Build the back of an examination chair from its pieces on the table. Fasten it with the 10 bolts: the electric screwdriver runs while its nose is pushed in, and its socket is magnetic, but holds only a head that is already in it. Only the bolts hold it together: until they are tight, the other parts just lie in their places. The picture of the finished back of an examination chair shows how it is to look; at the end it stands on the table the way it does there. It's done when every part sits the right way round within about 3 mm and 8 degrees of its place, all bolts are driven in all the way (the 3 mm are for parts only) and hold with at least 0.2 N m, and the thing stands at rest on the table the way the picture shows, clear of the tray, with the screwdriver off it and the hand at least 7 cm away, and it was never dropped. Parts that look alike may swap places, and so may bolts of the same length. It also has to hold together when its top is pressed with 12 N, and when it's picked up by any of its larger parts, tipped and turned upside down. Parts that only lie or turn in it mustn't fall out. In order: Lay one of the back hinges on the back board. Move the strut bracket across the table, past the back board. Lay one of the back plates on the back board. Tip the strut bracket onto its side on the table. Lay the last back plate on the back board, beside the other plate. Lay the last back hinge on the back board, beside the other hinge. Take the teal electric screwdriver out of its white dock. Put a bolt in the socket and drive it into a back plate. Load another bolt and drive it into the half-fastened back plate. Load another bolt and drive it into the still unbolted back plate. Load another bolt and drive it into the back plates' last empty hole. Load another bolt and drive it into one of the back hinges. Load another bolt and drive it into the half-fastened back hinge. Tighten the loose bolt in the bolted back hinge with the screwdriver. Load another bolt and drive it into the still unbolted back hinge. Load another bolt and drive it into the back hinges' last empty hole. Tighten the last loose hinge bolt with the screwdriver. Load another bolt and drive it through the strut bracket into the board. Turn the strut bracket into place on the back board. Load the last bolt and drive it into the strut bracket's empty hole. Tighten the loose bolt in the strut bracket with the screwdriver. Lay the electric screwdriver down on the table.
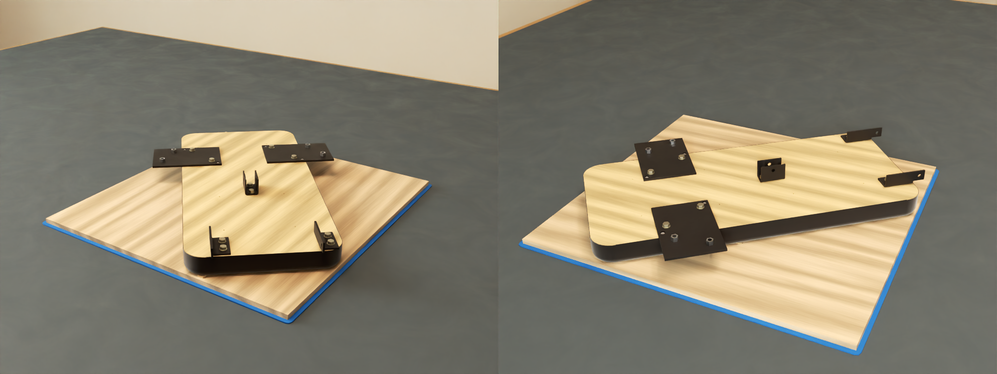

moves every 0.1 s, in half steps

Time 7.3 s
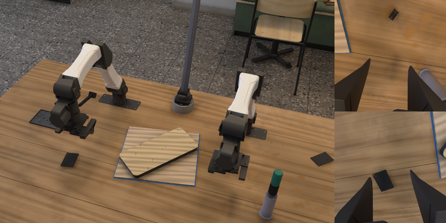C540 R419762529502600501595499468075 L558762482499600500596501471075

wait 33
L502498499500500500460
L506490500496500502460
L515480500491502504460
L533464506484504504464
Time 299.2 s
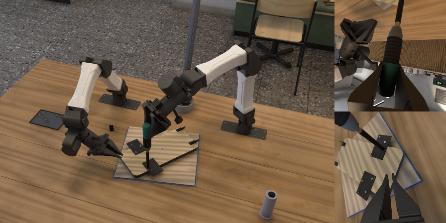C540 R457768502570570490458529414009 L481735499424550458550503413030

R403496516496520523500 L586676547536500436500
R391496519495522526500 L583672546
R389500524498522527500
R387506529501524528500
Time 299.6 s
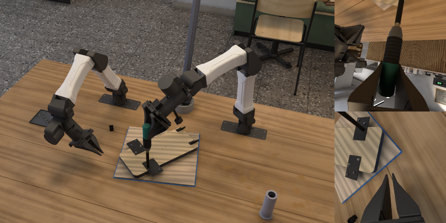C540 R436769506556580480442522422009 L481735499424550459549503413030

R385506536502524527500
R384506543504526526500
R387504546504526526500 L583670546
R391504551506524526500
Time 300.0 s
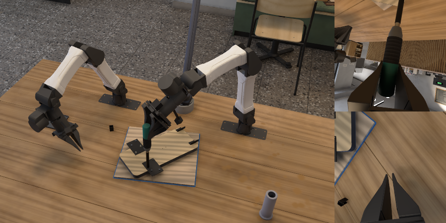C540 R414771514539589476426514434009 L481735500424550459549503413030

R393504555509526527500
R394506563511526526500 L583668546
R397506570512526523500 L584668548535500438500
R400508578514526523500
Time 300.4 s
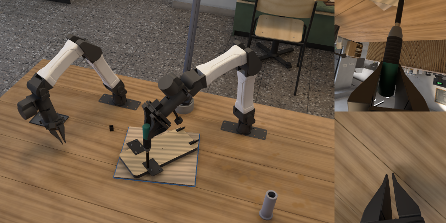C540 R393774526521595479414508449009 L481736500424550459549503413030

R407510583515526522500
R413510589515526520500
R420508595516526519500 L584666548
R425508597516526519500
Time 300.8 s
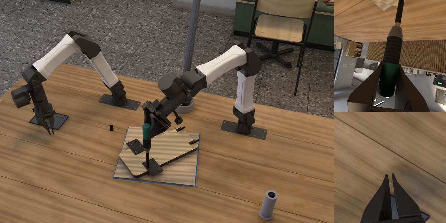C540 R377777544507599488406502466009 L481736500424550459549503413030

R428506599518526518500
R430506604519526516500
R437504610521526515500
R447502614521526513500
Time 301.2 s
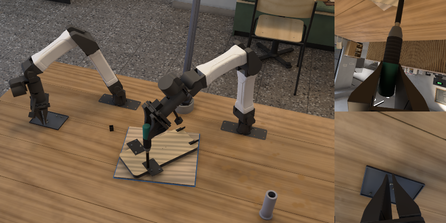C540 R364779564497600501401498483009 L481736500424550459549503413030

R456502615522526512500
R463502610522524511500
R473502597519522510500 L585666545
R480500579514518507500
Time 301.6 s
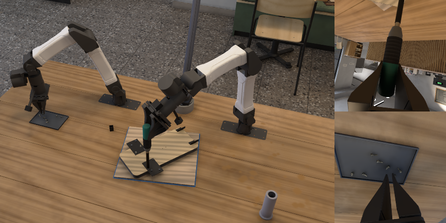C540 R358781584494599515400494498009 L482736499424550459549503413030

R489498552511512506500
R492494529
hold
hold
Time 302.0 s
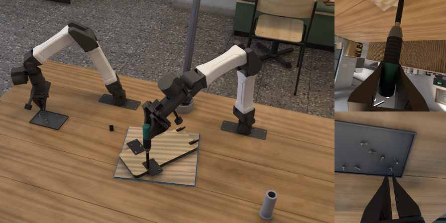C540 R357781589494598518400494501009 L481736500424550459549503413030

L584664548
hold
hold
hold
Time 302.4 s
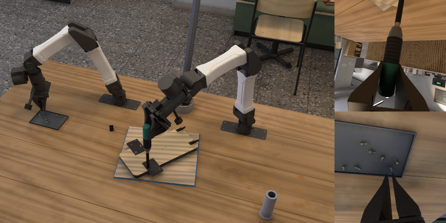C540 R357781589494598518400494501009 L481736499424550458550503413030

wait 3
L575648541531500444500
L552606526521500461500
L526560515512502478500
L504512505502502495500
L489480500495502504500
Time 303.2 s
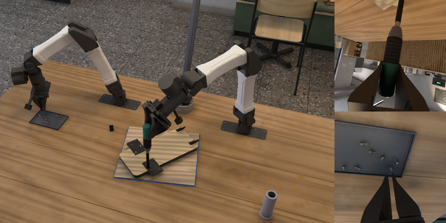C540 R357781589494598518400494501009 L481734499423549458550503413030

L488476496496500506500
hold
L488478496496502506500
hold
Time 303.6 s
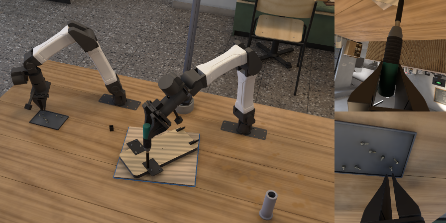C540 R357781589494598518400494501009 L481734499423548458550503413030

hold
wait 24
R498498505501500502500 L487468495495502509500
R500510506502500499500 L484450493492502512500
R500522504 L481434495491502515500
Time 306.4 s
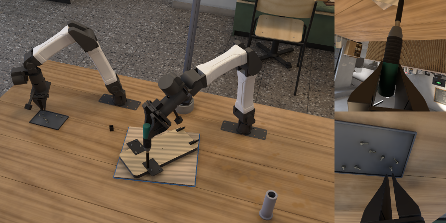C540 R357782589494598519400494501009 L481733499423548458550503413030

R501532502501500497500 L482418492491500515500
R501536502499500498500 L479400502490500517500
R502532504 L477386522486500525500
R502524504 L475392549484502530500
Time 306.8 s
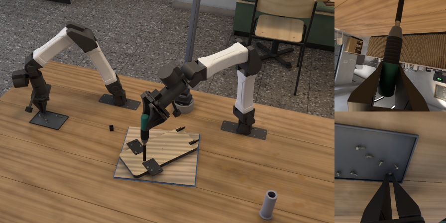C540 R356786589494598518400493501009 L479723502422544457550503413030

L474404575486504534500
L475402592486506540500
L479394602488506544500
L486388603489504548500
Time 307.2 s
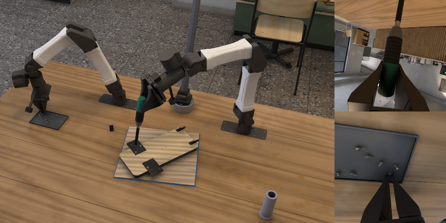C540 R356786589494598518400493501009 L475716521415533459545505411030

L493390604492504549500
L500398595495504547500
L505404580498504544500
L507412555501504539500
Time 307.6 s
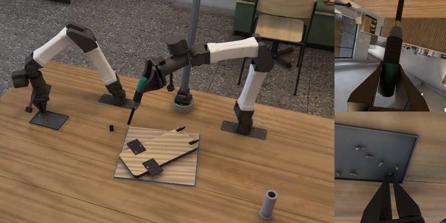C540 R356786589494598518400493501009 L475708539409519462540511409030

L508424531
L506430515501500528500
hold
hold
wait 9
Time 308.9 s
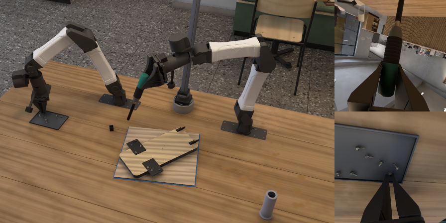C540 R356786589494598518400493501009 L475707542408517463539513409030

R501514502500500496491
hold
R501514502
hold
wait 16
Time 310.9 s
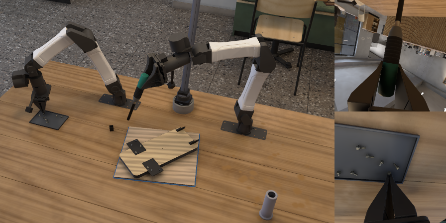C540 R357786589494598518400494501001 L475707542408517464539513409030

R499498498499498498500 L504436498
R501470491496496502500 L503436497500496526500
R506454478494494502500 L498446496499496524500
R516456459490490502500 L491460495499498520500
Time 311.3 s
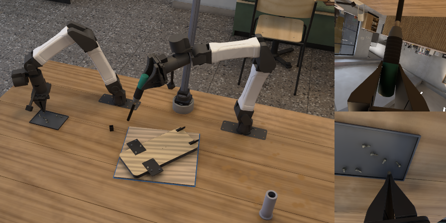C540 R358782586496598517400496499001 L475708541409517463540513409030

R527464433482484503500 L486470497
R534472413474478506500 L481476497
R551480402472472505500 L481480495
R567488399470470501500 L481482497
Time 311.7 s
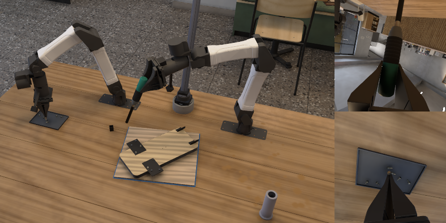C540 R366779570492600500401492485001 L474711541409516463539513409030

R577490402471468497500 L485476495
R581486407471468497500 L488468496
R583482412471468497500
R588480419470468495500
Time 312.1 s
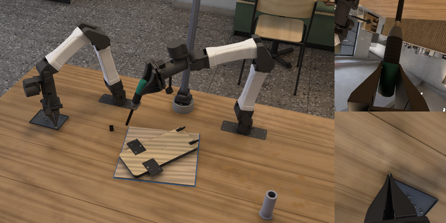C540 R382777552499598481406492466001 L473714541409517462540513409030

R590482424470466495500
R595482431470466495500
R600480438471466492500
R603476445471466492500
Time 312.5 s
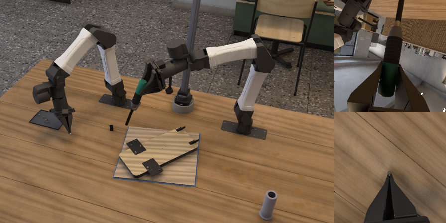C540 R401774539511593464415490448001 L473714541409517463540513409030

R605474455470466491500
R609474464472466490500
R610476473471464488500
R614476482471464488500
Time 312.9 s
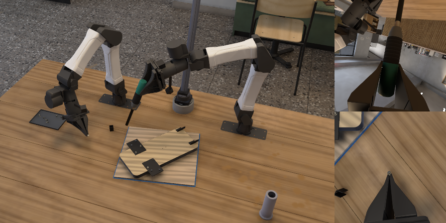C540 R422770533528584453428486432001 L473714541409517463540513409030

R615474490473464487500
R615474496473464487500
R612474504474464485500
R607476515475466482500
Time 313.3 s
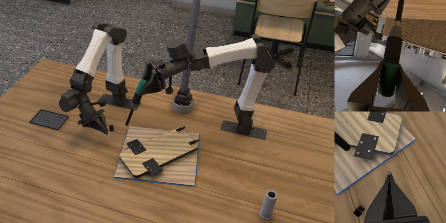C540 R444766532547572450443481420001 L473714541409517463540513409030

R597476521476468484500
R578478522479470487500
R558480520483478490500
R536486514489486494500
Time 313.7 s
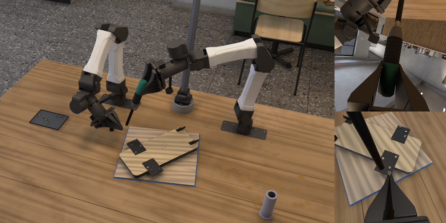C540 R457763536561562451455477414001 L473714541409517462540513409030

R520492511
hold
hold
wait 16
R507496501496496500500
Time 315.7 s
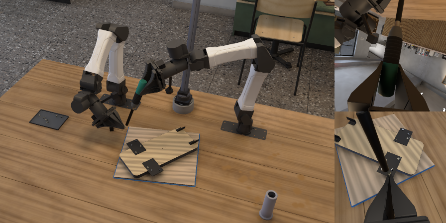C540 R458762537562562452456476413001 L473714541409517462540513409030

R510498504494492502500 L488456498499500518500
R512500504495490504500
R510498503 L488456496
R507498501498496501500 L488458496499500518500
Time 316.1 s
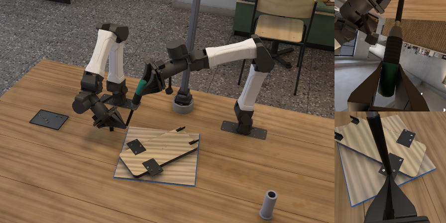C540 R460763537563562453460474412001 L473715541409518463540512409030

L486458497498500516500
R502496499 L488462496500500515500
R506488498495496498500 L490480497499500509500
R510478498491494495500 L492500497501500502500
R510476498491494493500 L492504497500500500500
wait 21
R506480498493498494500 L492498497499500503500
R501484497495500493500 L490490496500500504500
R498488496498502494500 L490482496499500509500
